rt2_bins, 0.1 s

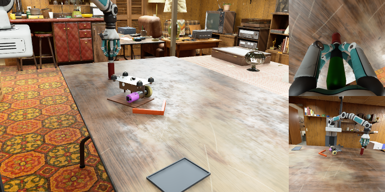R 588 489 152, -3 1 -100, 18 98 0, 24, tips 0 -23 146, 20 -6 147, 11 15 146, -11 15 147, -20 -6 147. Base. Camera 171 -961 437, 38 86 -35, 92 -40 0

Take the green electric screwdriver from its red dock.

0 128 128 131 128 128 128 240 128 128 128 128 128 128 128 128 128 128 128 128 128 128 128 128 128 128
